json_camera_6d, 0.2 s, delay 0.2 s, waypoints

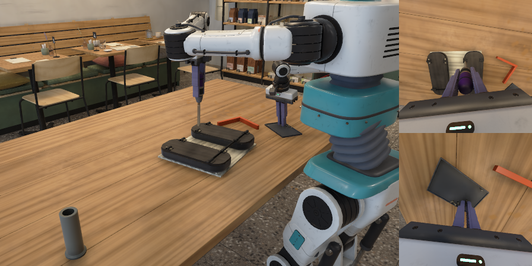R 369 -48 1478, 15 83 54, -72 -28 63, 7. L -3 -154 1253, -1 91 40, 43 -36 83, 32. Base. Camera 565, 0 -92 -40
{"right": {"position": [0.369, -0.048, 1.478], "rotation": [-0.675, 0.486, -0.555, -0.722, -0.278, 0.634], "gripper": 0.007}, "left": {"position": [-0.003, -0.154, 1.253], "rotation": [-0.905, -0.178, 0.387, 0.426, -0.363, 0.828], "gripper": 0.032}, "base": [0.000, 0.000, 0.000]}

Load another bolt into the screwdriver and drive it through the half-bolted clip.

{"right": {"position": [0.368, -0.047, 1.479], "rotation": [-0.675, 0.486, -0.555, -0.721, -0.278, 0.634], "gripper": 0.000}, "left": {"position": [-0.003, -0.155, 1.253], "rotation": [-0.905, -0.178, 0.387, 0.426, -0.363, 0.828], "gripper": 0.000}, "base": [0.000, 0.000, 0.000]}
